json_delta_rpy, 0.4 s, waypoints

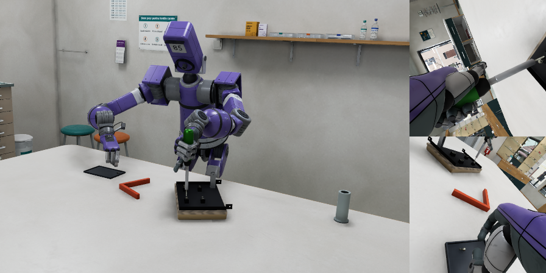R 585 -145 793, 7 7 -99, 73 68 10, 6, tips 17 31 106, 18 62 107, 6 43 73, -10 40 66. L 827 304 948, 59 74 -33, -75 65 10, 0, tips 66 -95 79, 21 -31 72, 5 -28 60, -10 -25 54. Base. Camera 2004 725 1324, -92 -31 -23, -33 94 4

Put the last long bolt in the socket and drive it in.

{"right": {"position": {"x": -0.4, "y": -0.7, "z": 0.9}, "rotation": {"roll": 0.0, "pitch": 0.0, "yaw": -0.5}, "grip": 0.06, "thumb": {"thumb_x": 0.1, "thumb_y": -0.2, "thumb_z": 0.0}, "index": {"index_x": -0.5, "index_y": 0.1, "index_z": -0.1}, "middle": {"middle_x": 0.0, "middle_y": 0.1, "middle_z": 0.2}, "ring": {"ring_x": 0.0, "ring_y": 0.3, "ring_z": -0.1}}, "left": {"position": {"x": -0.4, "y": -0.5, "z": -6.2}, "rotation": {"roll": 0.1, "pitch": 0.4, "yaw": 0.0}, "thumb": {"thumb_x": -0.9, "thumb_y": -0.3, "thumb_z": 0.9}, "index": {"index_x": 0.0, "index_y": -0.5, "index_z": -5.2}, "middle": {"middle_x": 0.1, "middle_y": -3.8, "middle_z": -1.6}, "ring": {"ring_x": -0.9, "ring_y": -3.6, "ring_z": -3.4}}}
